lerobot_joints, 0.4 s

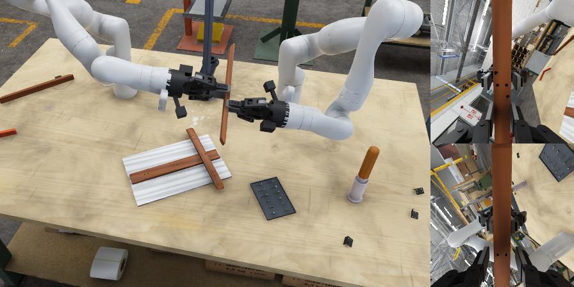R joints -13 48 -58 104 -65 39 11, 398 135 338, -21 96 -21, -41 -28 -87, 40. L joints -40 51 -18 127 -74 89 -124, 424 181 311, 20 -96 20, -41 -27 -87, 23. Camera 1254 307 1014, -69 -15 -71, -21 98 0
{"right_j1.pos": -12.5, "right_j2.pos": 48.2, "right_j3.pos": -58.0, "right_j4.pos": 104.2, "right_j5.pos": -65.2, "right_j6.pos": 39.1, "right_j7.pos": 11.2, "right_grip.pos": 47, "left_j1.pos": -39.7, "left_j2.pos": 50.9, "left_j3.pos": -18.5, "left_j4.pos": 127.2, "left_j5.pos": -74.5, "left_j6.pos": 88.8, "left_j7.pos": -124.2, "left_grip.pos": 27}

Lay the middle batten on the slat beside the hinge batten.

{"right_j1.pos": -12.5, "right_j2.pos": 48.2, "right_j3.pos": -57.9, "right_j4.pos": 104.2, "right_j5.pos": -65.2, "right_j6.pos": 39.2, "right_j7.pos": 11.2, "right_grip.pos": 4, "left_j1.pos": -39.7, "left_j2.pos": 50.9, "left_j3.pos": -18.5, "left_j4.pos": 127.2, "left_j5.pos": -74.5, "left_j6.pos": 88.8, "left_j7.pos": -124.3, "left_grip.pos": 0}
